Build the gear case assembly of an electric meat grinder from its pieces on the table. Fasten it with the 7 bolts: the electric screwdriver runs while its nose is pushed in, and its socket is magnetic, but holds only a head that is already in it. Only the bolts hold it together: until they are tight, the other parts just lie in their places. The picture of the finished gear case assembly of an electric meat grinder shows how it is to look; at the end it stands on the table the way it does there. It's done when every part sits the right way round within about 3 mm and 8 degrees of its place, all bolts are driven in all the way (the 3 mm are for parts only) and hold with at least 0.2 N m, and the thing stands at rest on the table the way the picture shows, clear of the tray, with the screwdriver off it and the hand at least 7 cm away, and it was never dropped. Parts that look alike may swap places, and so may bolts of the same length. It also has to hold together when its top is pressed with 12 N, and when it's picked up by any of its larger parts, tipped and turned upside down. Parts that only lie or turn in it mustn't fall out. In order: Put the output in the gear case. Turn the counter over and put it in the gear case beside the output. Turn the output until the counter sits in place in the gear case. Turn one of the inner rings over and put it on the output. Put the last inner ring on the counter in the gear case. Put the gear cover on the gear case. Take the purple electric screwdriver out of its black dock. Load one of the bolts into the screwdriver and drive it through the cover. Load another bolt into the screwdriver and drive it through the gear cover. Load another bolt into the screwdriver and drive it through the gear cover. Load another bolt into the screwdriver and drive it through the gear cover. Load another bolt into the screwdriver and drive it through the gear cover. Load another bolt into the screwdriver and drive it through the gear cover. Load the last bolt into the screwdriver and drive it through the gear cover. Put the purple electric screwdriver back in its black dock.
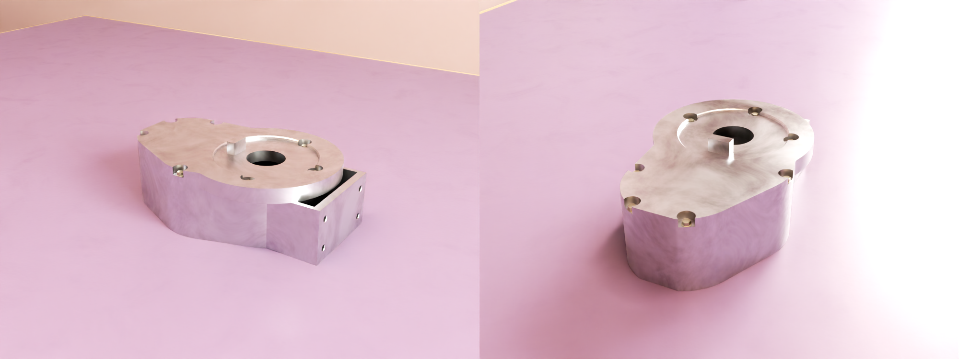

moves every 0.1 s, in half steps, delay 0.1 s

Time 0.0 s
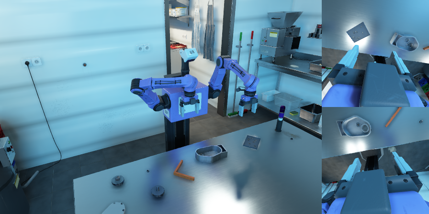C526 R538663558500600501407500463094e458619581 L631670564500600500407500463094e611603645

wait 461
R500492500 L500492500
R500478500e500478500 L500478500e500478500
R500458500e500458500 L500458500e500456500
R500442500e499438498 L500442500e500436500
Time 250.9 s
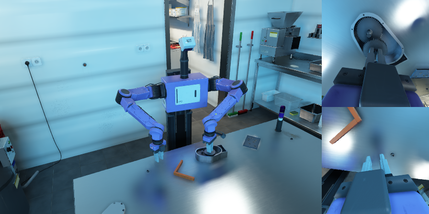C526 R486723524501600500426501433026e432636581 L570727545505600501566496575011e625636593

hold
L498496501500500500500
hold
hold
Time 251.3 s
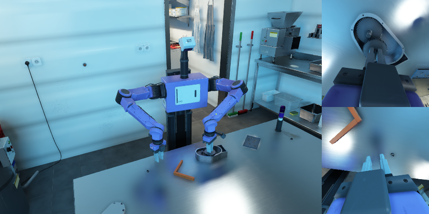C526 R486723524501600500426501433026e432636581 L570727545505600500567496574011e625636593

hold
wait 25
L499496503500498500500
L501496502501486502500
L501496504501474504500
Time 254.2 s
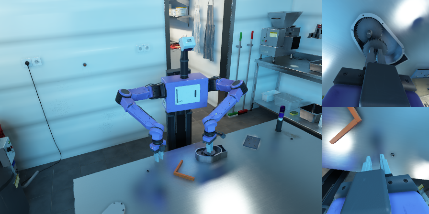C526 R486723524501600500426501433026e432636581 L570727545505600501565496576011e625636593

L504494505502468506500
L506494504503476508500
L505494502502514506500
L503496503501554502500e516520503
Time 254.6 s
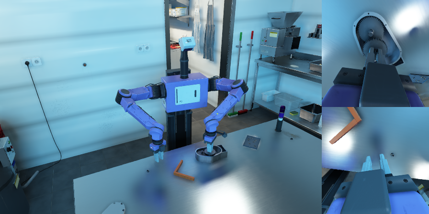C526 R486723524501600500426501433026e432636581 L571727546501600502556497582011e627635594

L501496502500584500500
L498498501500598500500
L500496500500602500500
L500498500500602500500e513530502
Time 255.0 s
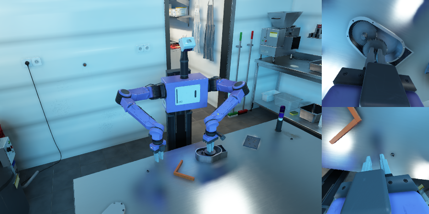C526 R486723524501600500426501433026e432636581 L571727545502600502591497542011e629639594

L500496500501602502500
L500498500501600502500
L502496499500586500500
L501498502500570500500
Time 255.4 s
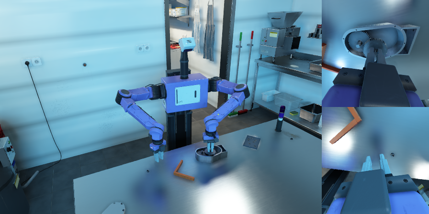C526 R486723524501600500426501433026e432637581 L571727545502600501599498485011e631644595

L498496501500552500500
L498496501500538500500e504514501
L498496501500528500500
L498498501500524500500
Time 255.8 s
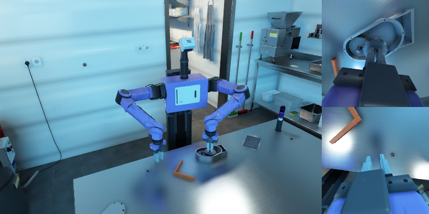C526 R486723524501600500426501433026e432637581 L571727545503600500591498459011e632646595

L497498499500524500500
L497498499500524500500
L496496499500524500500
L496496499500522500500
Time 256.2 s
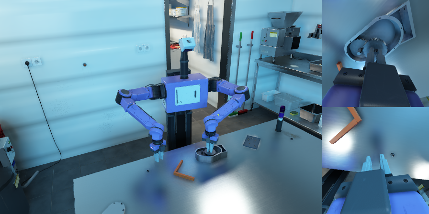C526 R486723524501600500426501433026e432637581 L570727545503600500584497446011e632647595

hold
L496496501501508502500
L496496501
hold
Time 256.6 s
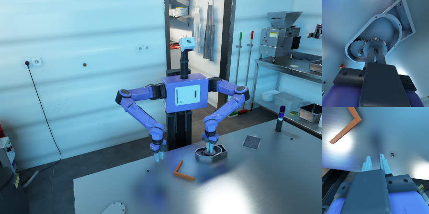C526 R486723524501600500426501433026e432637581 L570727544503600499580497440011e632647595

hold
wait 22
L496496501501494502500
L499496504501480502500
L502494506501468502500
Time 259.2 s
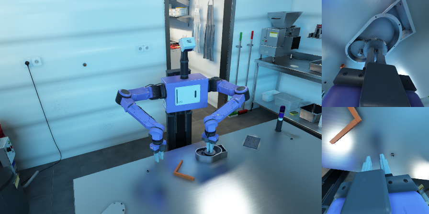C526 R486723524501600500426501433026e432637581 L570727544503600500581498442011e632647595

L502494506500480500500
L502494506502502499500
L503496503502530499500
L501496502500544500500
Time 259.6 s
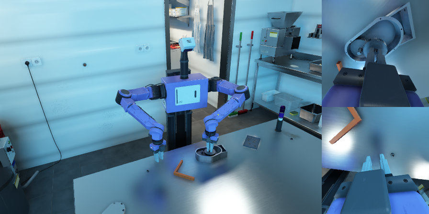C526 R486723524501600500426501433026e432637581 L571727545502600501585498448011e632646595

L500498500500544500500e504516501
L497498499500534500500
L497496499500528500500
L497496497500524500500
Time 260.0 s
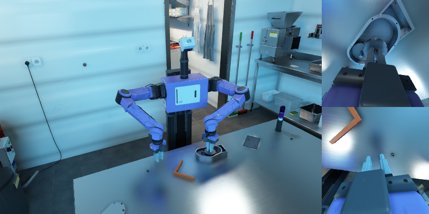C526 R486723524501600500426501433026e432636581 L570727545503600500571498429011e632648595

L496496499500524500500
L496496499500524500500
L496496499500524500500
L496496499501522502500
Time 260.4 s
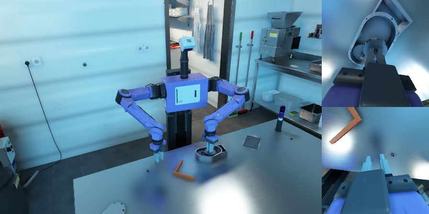C526 R486723524501600500426501433026e432636581 L570727545503600500559498420011e632649595

L496496499501514502500
hold
hold
hold
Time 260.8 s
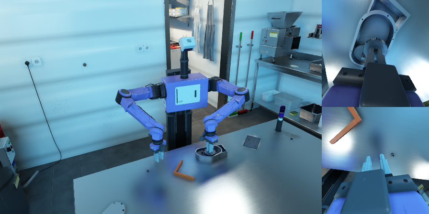C526 R486723524501600500426501433026e432636581 L570727544503600500553498415011e632649595

hold
hold
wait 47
L499494503
L499488503
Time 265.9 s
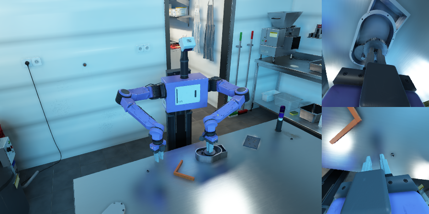C526 R486723524501600500426501433026e432636581 L570727544503600500553498415011e632649595

L496476501
L498462501
L498450501e503482503
L502444499
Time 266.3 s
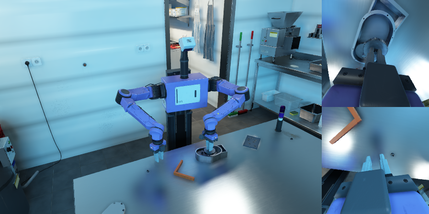C526 R486723524501600500426501433026e432636581 L569722544502600500553499415011e632647595

L504444501500492500500
L512450504500482500500
R505498502500502500504 L521460510500466500500
R517500506500506500500 L528472513500452500500
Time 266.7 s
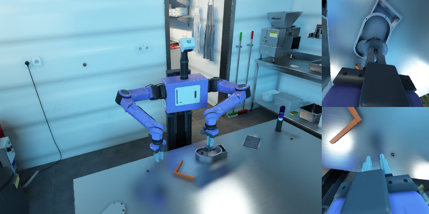C526 R486723524501600500425501433030e432637581 L571713545502600500560498420011e634642596

R536500512500516500500 L535482515500440500500
R561500520500526500500 L539486513500434500500e526478520
R583498529500536500500 L542490515500430500500
R600496536500542500500 L540490515500430500500
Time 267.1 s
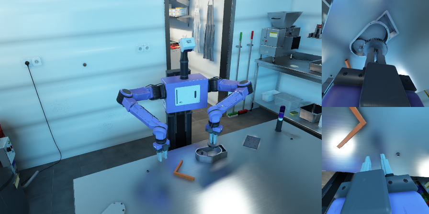C526 R495723527501600501417501444030e437634578 L577711547502600501586499448011e639638600

R612496538500548500500e569470462 L540492517500430500500
R616496539500550500500 L540490515500430500500
R619498540500550500500 L540490515500428500500e526480525
R619496540499550498500 L542490515500428500500
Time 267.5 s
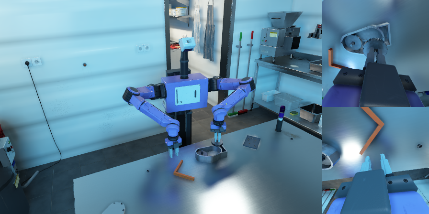C526 R515722533500600501405500470030e451629571 L585710550501600501599499489011e643633604

R619496540499550498500e596476476 L540490515500430500500
R616494539499550498500 L540488517500430500500
R614496539500550500500e601482485 L538488518500430500500
R612496538500550500500 L538490518500430500500
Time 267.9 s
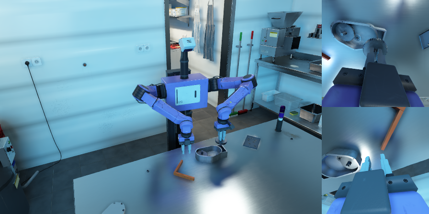C526 R535722539500600501400500500030e468624567 L592709553500600502595499531011e648630609

R608498539499548498500 L540492517500430500500
R603498537499546498500e592490503 L540492517500428500500
R586498531499538498500 L540490517500428500500
R561498522499528498500 L538488518499430498500e519484534
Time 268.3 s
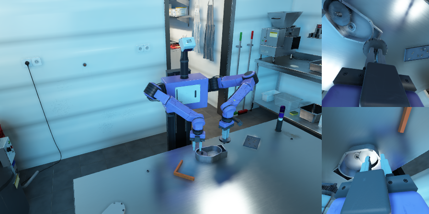C526 R553721546500600501404499527030e485622567 L599708556499600501574500568011e651626614

R537498514499516498500 L538488518499430498500
L538490516500430500500
L538490516500430500500
R501498502500500500500 L538492516500430500500
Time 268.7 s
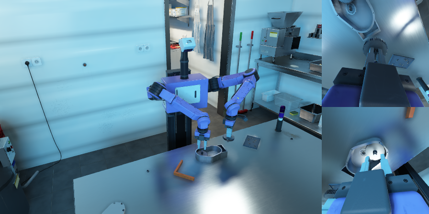C526 R557721547500600501406500534030e489622568 L606707559499600501540500592011e654623620

R500500500 L540490515500430500500e515486531
L540490517500428500500
L542490517500428500500
L542490515499430498500
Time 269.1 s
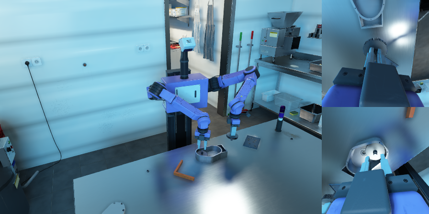C526 R558721547500600501406500534030e489622567 L613706561498600500498500600011e657621626

L540490515501430497500
L538490516502430499500e508488529
L540490517500430500500
L540490517500430500500
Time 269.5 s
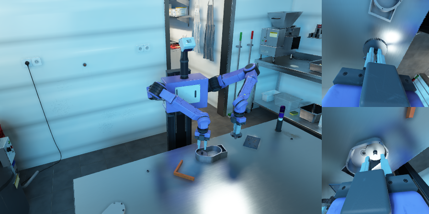C526 R557721547500600501406500534030e489622567 L619705564499600500457499590011e658618631

L540490517500430500500
L538490518500428500500
L538488516501428497500e504488528
L538488516501430497500
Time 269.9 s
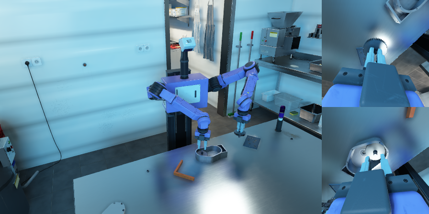C526 R557721547500600501406500534030e489622567 L626704567499600500423499564011e659616637

L540488515502430499500
L540490515500430500500
L540490515500428500500
L540490515499430498500
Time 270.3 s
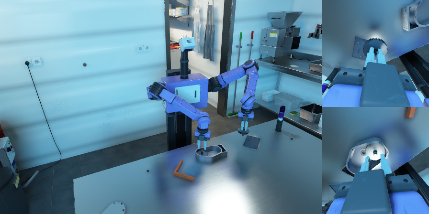C526 R558721547500600501406500534030e489622567 L633703569499600500404499526011e660613641

L540492515501432497500e497486522
L535492515502436499500
L530492512500446500500
L522492509500462500500
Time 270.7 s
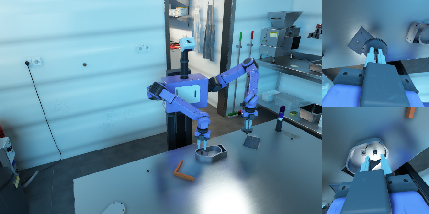C526 R558721547500600501406500534030e489622567 L639702571499600500401499488011e659611645

L513494506500476500500
hold
hold
hold
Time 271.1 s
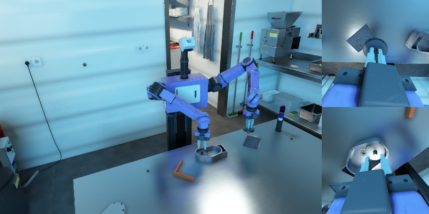C526 R557721547500600501406500534030e489622567 L641702572499600500403499477011e659610646

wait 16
R498502501
R501510502
R501522502
R503538501
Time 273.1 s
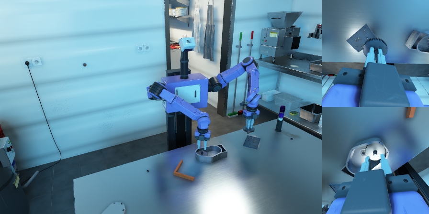C526 R558722547500600501406500534030e490623567 L641702572499600500403499478011e659610646

R500546500e512528491
R501548502
R499540503
R499528503
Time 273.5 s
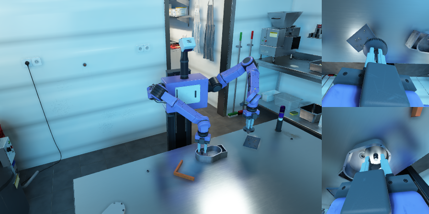C526 R558730547500600501406499534030e492627566 L641702572499600500403499478011e659610646

R498516501
R498508501
hold
hold
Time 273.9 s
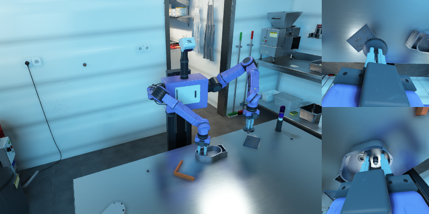C526 R558733547500600501406500534030e493629566 L641702572499600500403499478011e659610646

hold
R498498501500500500470
hold
hold
R500500500
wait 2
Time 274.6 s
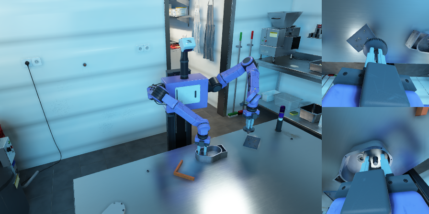C526 R558733547500600501406500534015e493628566 L641702572499600500403499478011e659610646

hold
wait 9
R500500500500490500500
R500500500500476500500
R500500500500458500500e486516492
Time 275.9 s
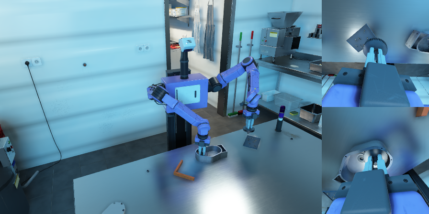C526 R558733547500600501404499529015e493629565 L641702572499600500403499478011e659610646

R501500502499442498500
R500500500499430498500
R500500500499426498500e479524490
R500500500500424500500
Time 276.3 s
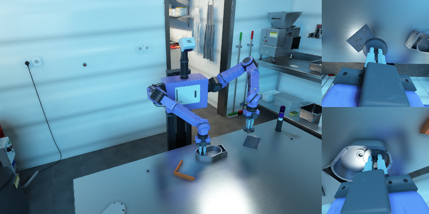C526 R558733547500600500400500491015e489632564 L641702572499600500403499478011e659610646

R500500500500424500500
R500500500500424500500e484524491
R501500502500426500500
R498500501500438500500
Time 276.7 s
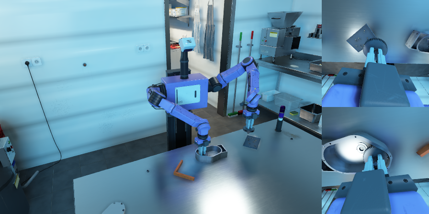C526 R558733547500600500414500448015e487636563 L641701572499600500403499478011e659610646

R498500501500452500500
R498500501500472500500
R498500501500486500500
hold
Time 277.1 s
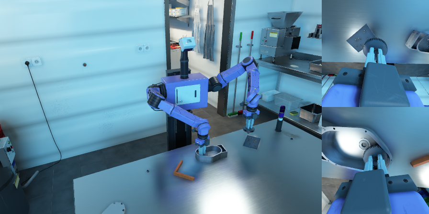C526 R558733547500600500427500431015e486637562 L641702572499600500403499478011e659610646

hold
hold
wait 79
R500500500500498500515
R500500500500498500511
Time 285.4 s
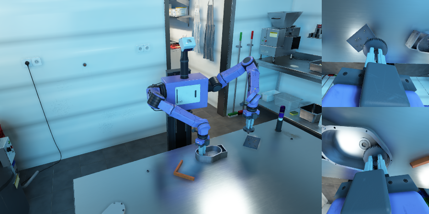C526 R558733547500600500428500431031e486637562 L641702572499600500403499478011e659610646

hold
hold
R499496503 L497496499
R499490503 L487498494499496498500
R499482503500502500500e492494501 L472500489500492500500
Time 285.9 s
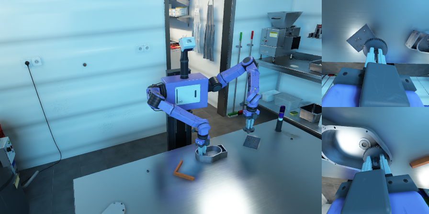C526 R558733547500600500428500430026e486637562 L641702572499600500403499478011e658610645

R498466501 L448502481500484500500
R495454498 L426504472500476500500e462480448
R483446494 L404506465500470500500
R466450489 L393508462500466500500
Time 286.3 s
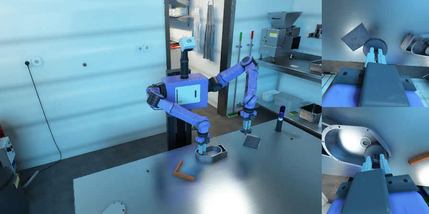C526 R558727547500600500428500431026e483634563 L632703568500600500405500468011e652606637

R442464481 L386508461501464502500
R420478474e426488506 L383508460501464502500e428482424
R404492469 L384508457499464503500
R394500466500502500500 L384510457498464501500
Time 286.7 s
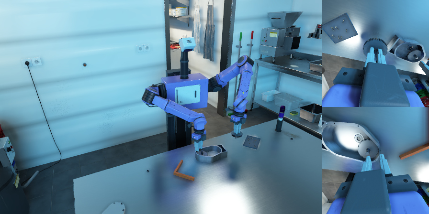C526 R547721544500600500428501431026e472631564 L613705561499600501414500448011e639602623

R390504466e406506517 L384510457498462501500
R387502465 L383510460501462502500
R385502465 L382506458499464503500e413510442
R386500463501502502500 L385506459499464503500
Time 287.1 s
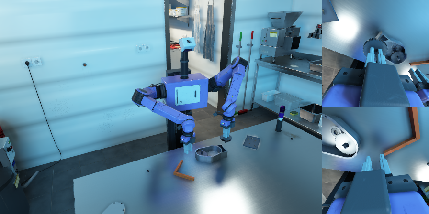C526 R529721538501600500427501431026e456632568 L593707554498600501428500431011e623602612

R387500465e417516535 L393506462498466501500
R384500463 L405504467498470501500
R383502464500502500500 L427502475498476501500
R383502464 L450498480498484501500
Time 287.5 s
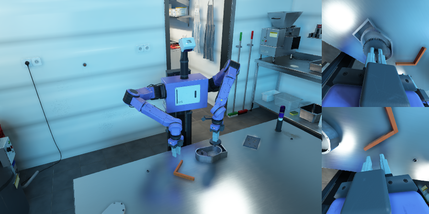C526 R509722531501600501427501432026e442635574 L575709547498600500442499418011e610605606

R392504467e441520536 L475498490
R406504470499502503500
R430504477
R453502483
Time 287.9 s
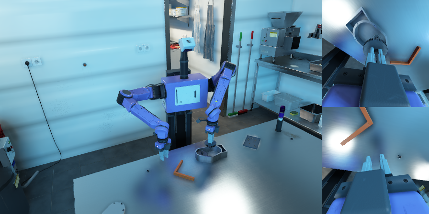C526 R491722526501600500426501433026e433637580 L570709546498600500447499415011e607605604

R476500492
hold
hold
hold
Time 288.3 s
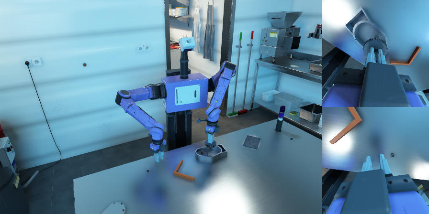C526 R486723524500600500426500433026e432638581 L570709546498600500447499416011e607605604

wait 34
L500500500
L500508500501502502500
L500520500503504501500e508518486
L502534499503506501500
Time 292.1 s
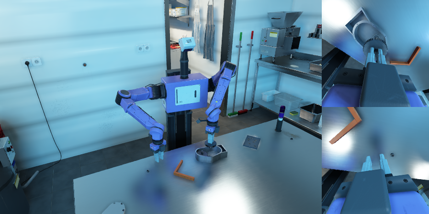C526 R486723524500600500426500433026e432638581 L570710545497600500446499416011e607606604

L502544499502508499500
L502548499500506500500
L499550503
L499546503
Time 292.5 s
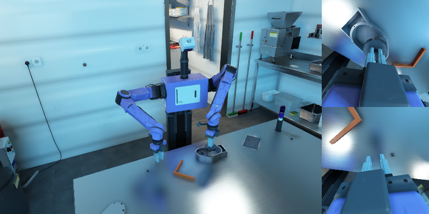C526 R486723524500600500426500433026e432638581 L570718545497600501443499418011e607611600

L499540503
L501530502
L500518500500502500500
L500508500500510500500
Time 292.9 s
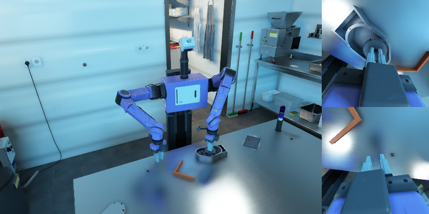C526 R486723524500600500426500433026e432638581 L570726545497600501443499418011e606614598

L497500499500518500500
L497498499500522500500
L497498499500524500500e511510496
L497498499500524500500
